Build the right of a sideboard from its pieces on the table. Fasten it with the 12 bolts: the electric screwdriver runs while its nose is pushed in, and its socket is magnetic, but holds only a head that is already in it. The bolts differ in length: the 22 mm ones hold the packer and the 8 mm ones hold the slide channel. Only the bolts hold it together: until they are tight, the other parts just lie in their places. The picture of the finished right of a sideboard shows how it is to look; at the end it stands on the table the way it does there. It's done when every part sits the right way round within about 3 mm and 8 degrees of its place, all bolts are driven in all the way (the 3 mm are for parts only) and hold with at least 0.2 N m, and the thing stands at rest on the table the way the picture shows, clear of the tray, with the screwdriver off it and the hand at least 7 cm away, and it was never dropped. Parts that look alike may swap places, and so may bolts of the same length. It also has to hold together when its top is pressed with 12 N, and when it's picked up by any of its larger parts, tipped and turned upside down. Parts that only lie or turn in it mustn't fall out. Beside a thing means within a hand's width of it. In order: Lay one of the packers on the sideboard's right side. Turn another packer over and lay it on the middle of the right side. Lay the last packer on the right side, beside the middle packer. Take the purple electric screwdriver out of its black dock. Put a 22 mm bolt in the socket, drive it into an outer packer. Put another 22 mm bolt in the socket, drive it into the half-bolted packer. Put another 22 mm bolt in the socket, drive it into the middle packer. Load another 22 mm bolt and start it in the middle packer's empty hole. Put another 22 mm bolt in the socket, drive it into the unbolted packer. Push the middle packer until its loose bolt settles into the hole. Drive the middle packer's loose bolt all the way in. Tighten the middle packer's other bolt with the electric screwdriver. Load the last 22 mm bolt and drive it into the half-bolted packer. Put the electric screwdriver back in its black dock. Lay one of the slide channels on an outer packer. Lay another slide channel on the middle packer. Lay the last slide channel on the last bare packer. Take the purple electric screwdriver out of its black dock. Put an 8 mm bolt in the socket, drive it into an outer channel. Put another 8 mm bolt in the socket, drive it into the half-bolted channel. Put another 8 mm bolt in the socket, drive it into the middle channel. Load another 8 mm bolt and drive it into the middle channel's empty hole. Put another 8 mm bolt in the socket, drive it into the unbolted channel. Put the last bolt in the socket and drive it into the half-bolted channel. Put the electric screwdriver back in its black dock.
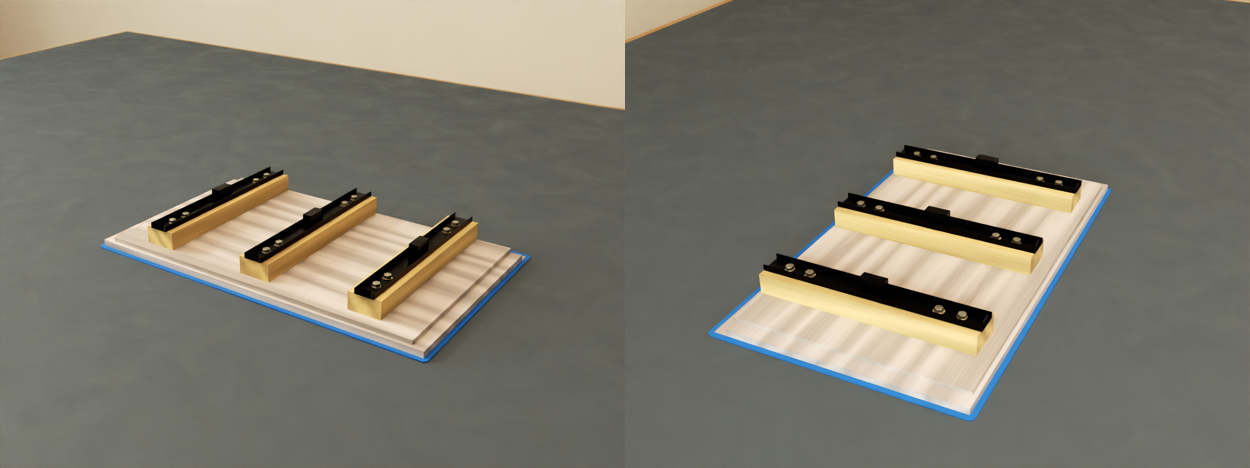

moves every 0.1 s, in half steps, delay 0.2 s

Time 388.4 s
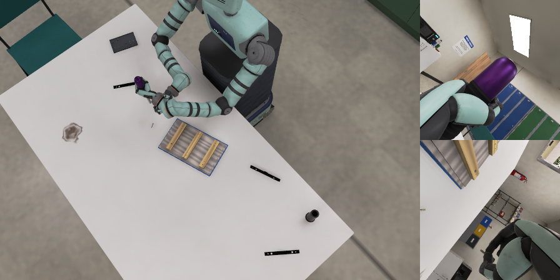C570 R405937453405529487514501401000t514534591i516544592m506536558e411927547 L398876463473481594594515530000t531448587i516472565m505473562e493928452

hold
Rt500501499
hold
hold
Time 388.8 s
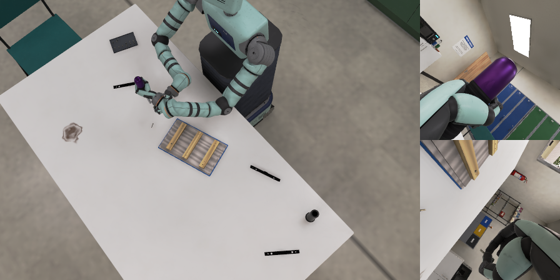C570 R405937453405529487514501401000t515534591i516544592m506536558e411927548 L398877463473481594594515530000t530448587i516472565m505473562e493928452

hold
hold
hold
hold
